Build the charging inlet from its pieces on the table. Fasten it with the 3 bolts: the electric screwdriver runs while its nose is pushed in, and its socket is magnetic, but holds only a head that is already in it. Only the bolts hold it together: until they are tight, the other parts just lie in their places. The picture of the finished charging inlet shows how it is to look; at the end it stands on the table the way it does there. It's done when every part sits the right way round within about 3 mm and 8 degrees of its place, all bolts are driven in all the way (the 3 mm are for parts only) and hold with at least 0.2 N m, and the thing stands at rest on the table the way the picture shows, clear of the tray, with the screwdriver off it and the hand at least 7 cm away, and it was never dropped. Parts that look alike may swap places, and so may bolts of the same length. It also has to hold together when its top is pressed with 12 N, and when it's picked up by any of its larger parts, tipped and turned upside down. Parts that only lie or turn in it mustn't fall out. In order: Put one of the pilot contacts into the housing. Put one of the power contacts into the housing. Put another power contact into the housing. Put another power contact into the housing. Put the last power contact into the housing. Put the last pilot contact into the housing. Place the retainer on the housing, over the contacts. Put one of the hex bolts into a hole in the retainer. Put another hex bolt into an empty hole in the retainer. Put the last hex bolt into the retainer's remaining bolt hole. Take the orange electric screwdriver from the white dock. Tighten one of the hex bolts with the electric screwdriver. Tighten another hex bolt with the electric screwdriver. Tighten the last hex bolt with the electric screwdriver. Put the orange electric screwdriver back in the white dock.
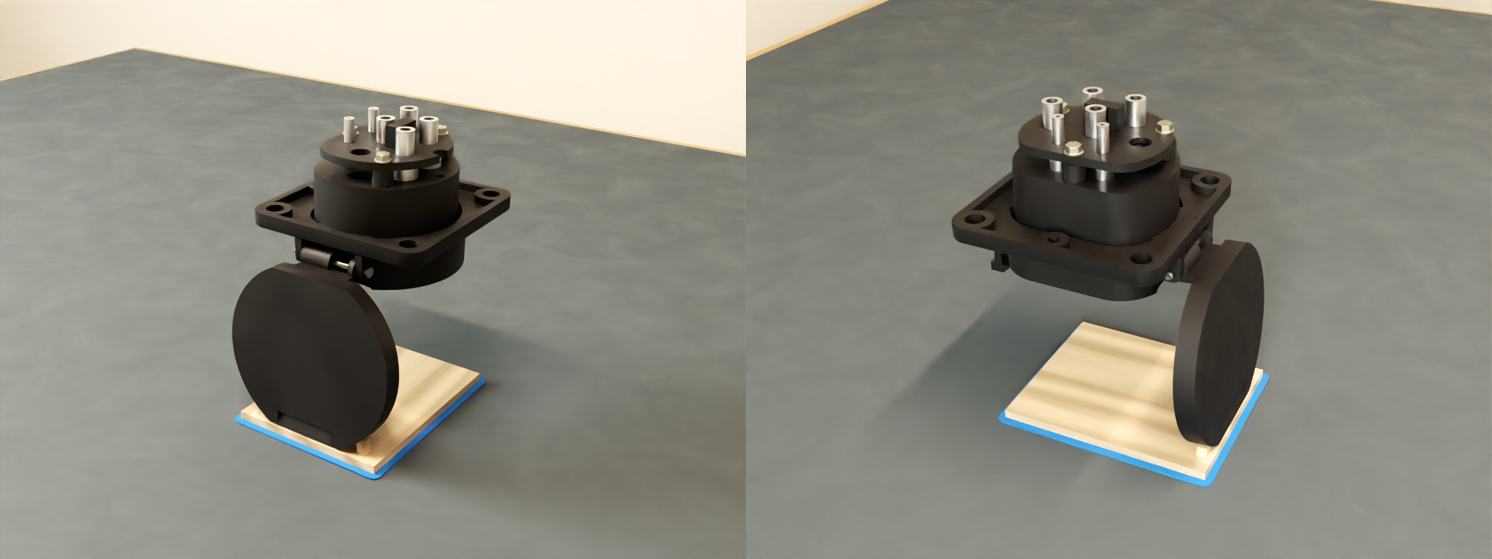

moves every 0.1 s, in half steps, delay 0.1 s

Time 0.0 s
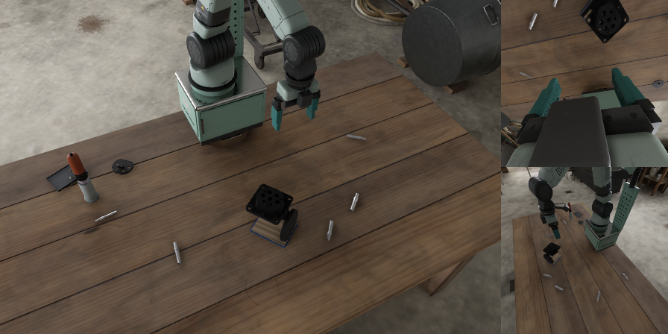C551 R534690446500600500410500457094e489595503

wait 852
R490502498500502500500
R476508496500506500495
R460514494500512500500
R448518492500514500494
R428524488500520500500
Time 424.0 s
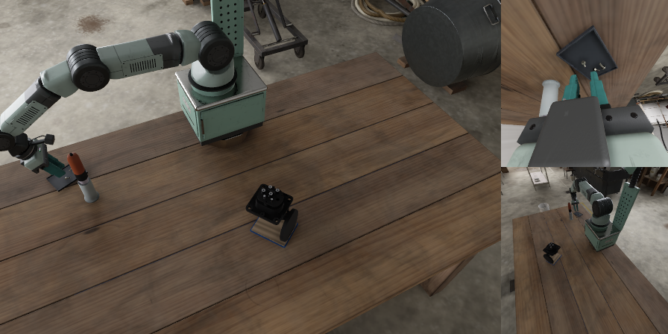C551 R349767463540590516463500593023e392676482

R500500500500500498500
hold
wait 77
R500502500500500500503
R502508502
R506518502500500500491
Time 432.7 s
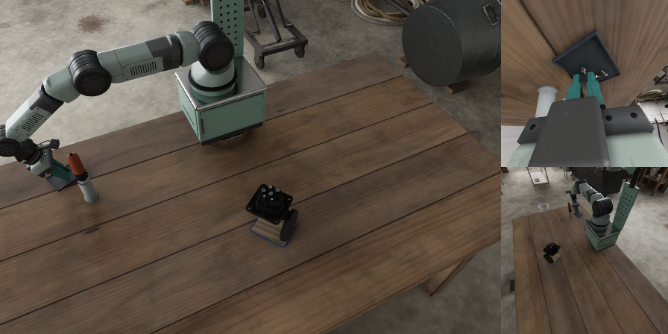C551 R351774464541590517462500593013e392680482

R500514500
hold
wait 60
R500504500
R500502502
R500500502
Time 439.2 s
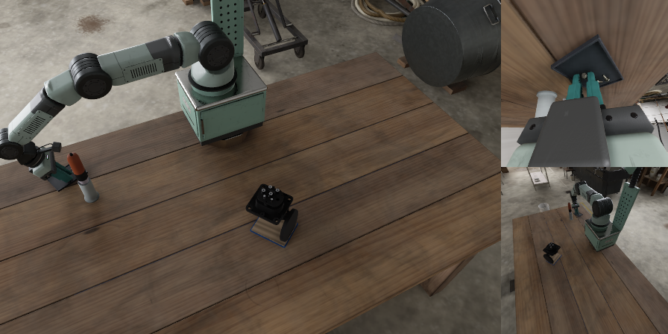C551 R352776464541590517462500593013e392682482

hold
R500500502
R500500502500500500487
hold
hold
hold
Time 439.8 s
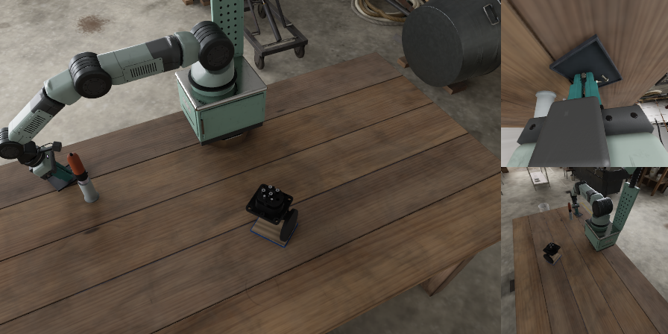C551 R352776465541590517462500593009e392682482

hold
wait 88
R500494500
R500482500
R500462498500498500500
R502444494500496502500
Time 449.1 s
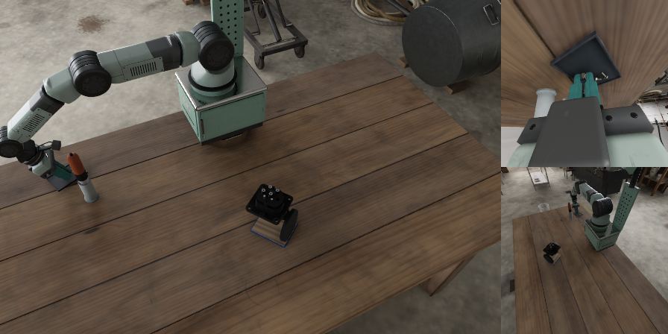C551 R352774465541590517462500593008e392680482

R504428486500490504500
R508418476498480504500
R510430464496472506500
R510454458496466508500
R510470452494462510500
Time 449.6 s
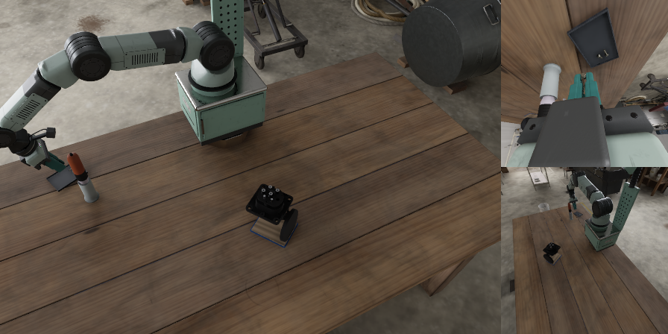C551 R353757459534592521448500585008e396664478

R508478452492464508500
R510478450492464508500
R512478450492462508500
R512480450492462508500
R510480450492464508500
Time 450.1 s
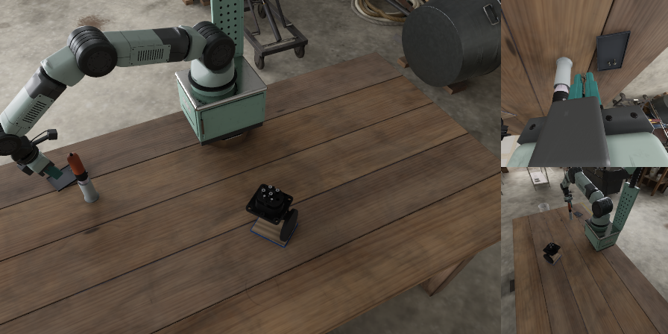C551 R356750446519595523422500563008e403655472

R512478448490464506500
R514478450490464506500
R518480456490464504500
R522480456488462504500
R528482458488464504500
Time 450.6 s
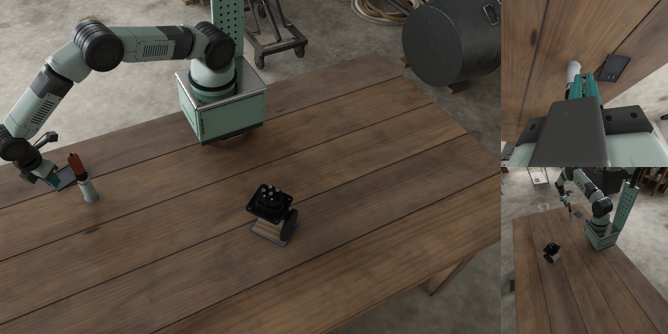C551 R360745434507598519406500534008e409648468

R532482460490464504500
R536482462490464502500
R542482462488462500500
R548484466488464500500
R556484470488464500500
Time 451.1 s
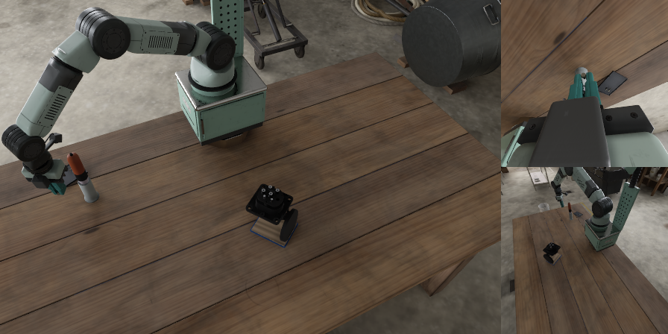C551 R368741424500599511400500505008e415639468

R562486474488462498500
R564488476490462498500
R564490478490464496500e512470518
R574488480490464496500
R578490486490464496500
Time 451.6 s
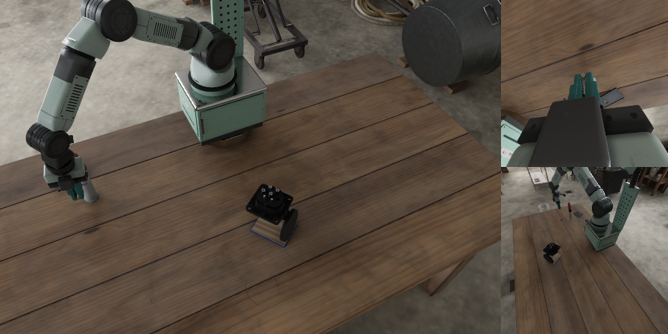C551 R385737417500600500405500469008e420630471

R586490486490462494500
R590492490490462494500
R594492490490464494500
R598492494490464492500
R600492496492464492500
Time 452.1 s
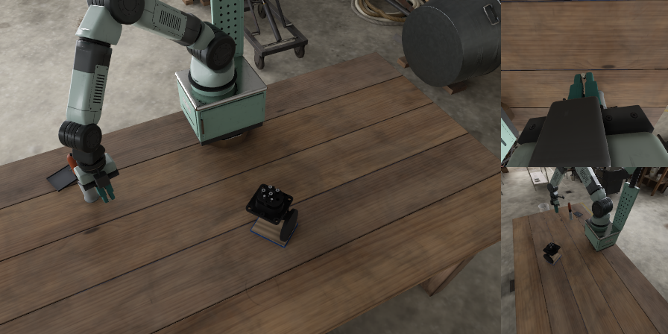C551 R408735414506599492421500439008e425622475

R600490498492462492500
R598490498492462490500
R590490496494464490500
R586492494494464490500
R586492492494462490500
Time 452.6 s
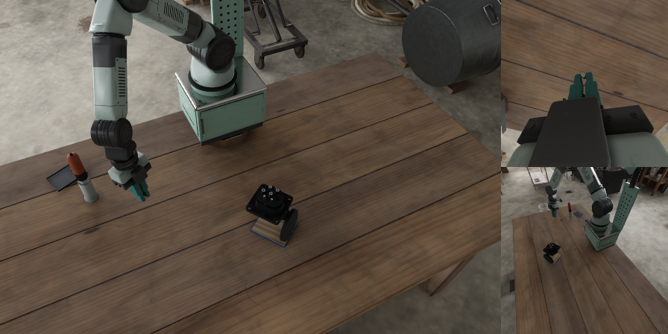C551 R433733413517598489445500416008e429618477

R582494494496462490500
R582494494496464490500
R582494496496462490500
R578494496498462490500
R576494494498462488500
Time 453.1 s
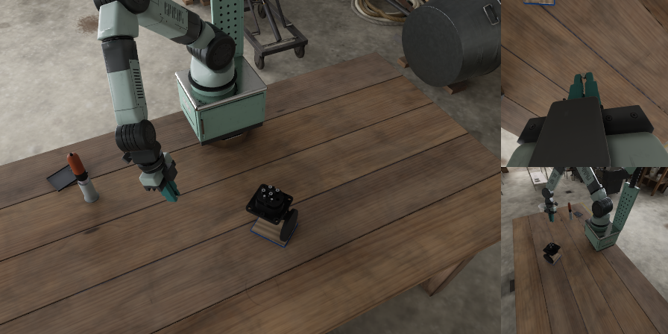C551 R455731412528596493477500403008e429619475

R570494492498464488500
R566494492500464490500
R564496494500464490500e494530470
R562496492502464490500
R560496494502462490500
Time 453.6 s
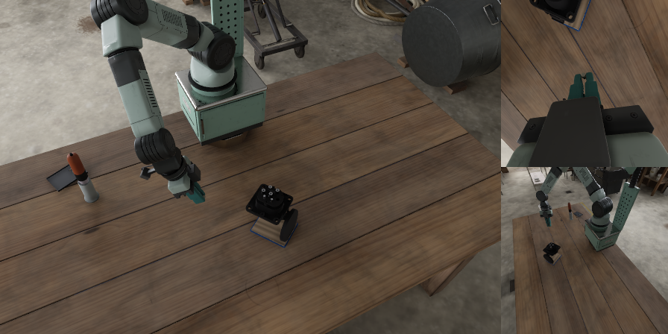C551 R471730410537593502507500400008e428625469

R558496494502462490500
R556496492502464490500
R554494490504464490500
R554494490504464490500
R552494492504464492500
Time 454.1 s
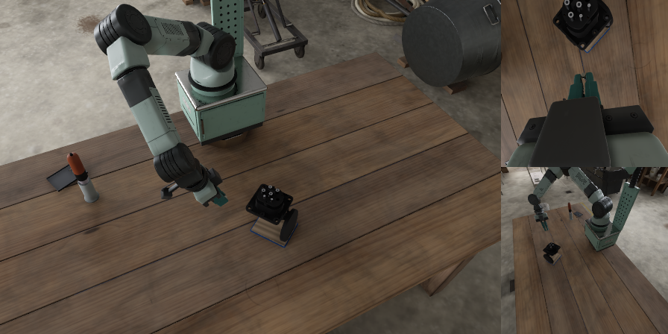C551 R488728408542588520543500410008e430634459

R550494492504464492500
R548494492506462492500
R550496492506462492500
R552494492506462494500
R552498494508464494500
